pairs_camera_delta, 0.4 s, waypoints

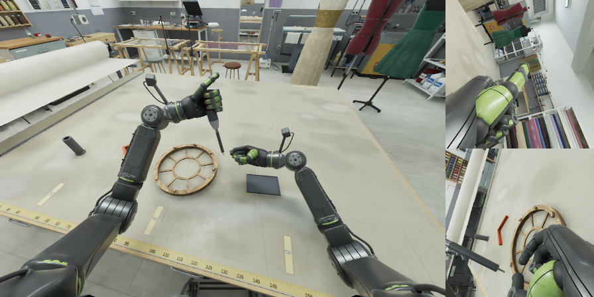R 28 29 552, -96 18 -20, -25 -33 91, 4, tips 18 33 107, 18 61 107, 7 43 74, -10 40 66, -21 39 59. L 7 -156 425, 87 2 -50, -43 52 -74, 0, tips 65 -95 79, 23 -33 63, 5 -30 62, -11 -29 63, -29 -45 75. Base. Head 0 45. Camera 1365, 0 -70 -71

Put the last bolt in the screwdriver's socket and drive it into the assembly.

R: position x=+36 y=+0 z=-1 rotation rx=+5.9 ry=+7.3 rz=-5.9 grip=-1 thumb thumb_x=+0 thumb_y=+0 thumb_z=+0 index index_x=+0 index_y=+0 index_z=+0 middle middle_x=+0 middle_y=+0 middle_z=+0 ring ring_x=+0 ring_y=+0 ring_z=+0 little little_x=+0 little_y=+0 little_z=+0 | L: position x=-29 y=-7 z=+19 rotation rx=+2.2 ry=-3.9 rz=-0.8 thumb thumb_x=-1 thumb_y=-1 thumb_z=+0 index index_x=+0 index_y=-3 index_z=-3 middle middle_x=+0 middle_y=-5 middle_z=-5 ring ring_x=-1 ring_y=-3 ring_z=-4 little little_x=+0 little_y=+0 little_z=-1 | base forward=+0 left=+0 turn_left=+0.0
